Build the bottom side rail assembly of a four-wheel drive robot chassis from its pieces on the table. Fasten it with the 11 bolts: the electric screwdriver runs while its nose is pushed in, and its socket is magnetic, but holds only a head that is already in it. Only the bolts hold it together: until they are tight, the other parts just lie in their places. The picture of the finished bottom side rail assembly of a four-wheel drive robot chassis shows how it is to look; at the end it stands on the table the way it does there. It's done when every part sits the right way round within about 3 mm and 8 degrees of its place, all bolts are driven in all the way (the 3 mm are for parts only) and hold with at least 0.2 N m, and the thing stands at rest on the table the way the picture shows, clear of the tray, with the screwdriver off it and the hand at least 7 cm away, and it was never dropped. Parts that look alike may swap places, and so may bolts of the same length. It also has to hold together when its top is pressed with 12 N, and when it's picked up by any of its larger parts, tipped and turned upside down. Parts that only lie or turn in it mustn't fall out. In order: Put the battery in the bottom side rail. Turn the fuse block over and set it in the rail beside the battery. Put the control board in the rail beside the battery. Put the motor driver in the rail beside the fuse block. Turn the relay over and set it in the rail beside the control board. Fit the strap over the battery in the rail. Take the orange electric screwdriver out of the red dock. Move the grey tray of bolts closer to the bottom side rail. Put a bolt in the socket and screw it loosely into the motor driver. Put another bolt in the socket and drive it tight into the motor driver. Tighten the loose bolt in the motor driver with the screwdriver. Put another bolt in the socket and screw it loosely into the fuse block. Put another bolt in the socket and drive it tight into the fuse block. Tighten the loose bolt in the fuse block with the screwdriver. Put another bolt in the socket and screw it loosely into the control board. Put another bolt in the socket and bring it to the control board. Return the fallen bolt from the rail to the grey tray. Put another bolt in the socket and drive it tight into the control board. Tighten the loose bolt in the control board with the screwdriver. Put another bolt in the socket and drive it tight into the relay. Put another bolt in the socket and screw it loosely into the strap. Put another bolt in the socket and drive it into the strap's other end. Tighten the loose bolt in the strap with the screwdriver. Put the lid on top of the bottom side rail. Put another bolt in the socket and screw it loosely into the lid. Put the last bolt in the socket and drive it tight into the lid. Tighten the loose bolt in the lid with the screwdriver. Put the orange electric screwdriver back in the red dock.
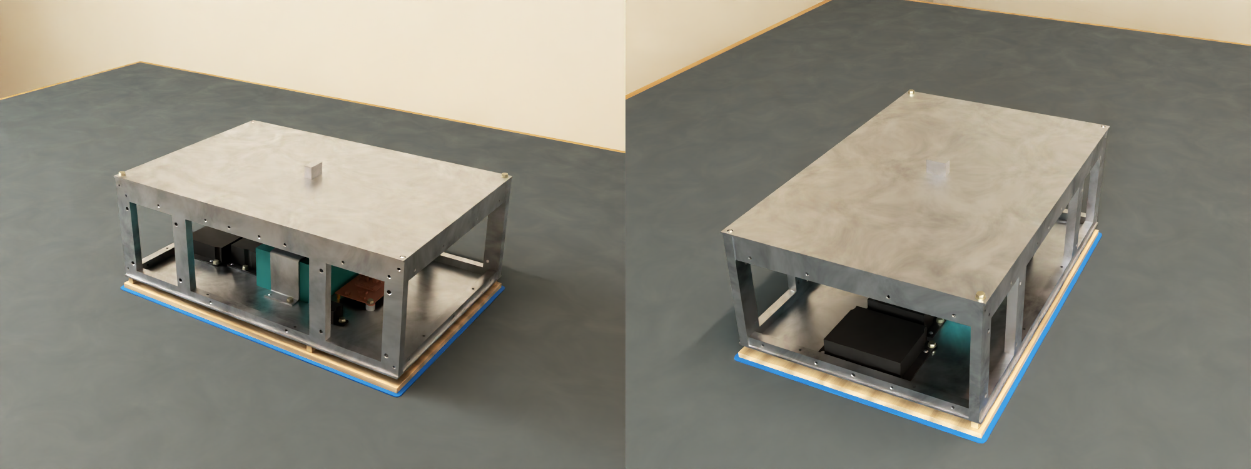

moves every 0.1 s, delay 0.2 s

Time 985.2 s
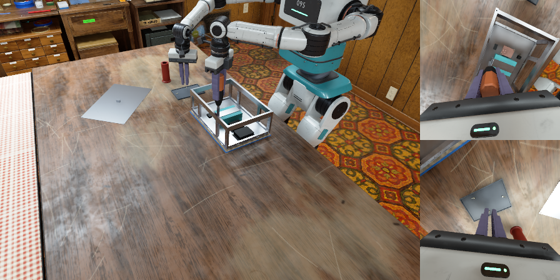C540 R467679574502600508401501511010e507593630 L506650496500600500552500585034e578584472

R501510502500499500500
R500507501
R500506501 L500498500
R501505501499499500500
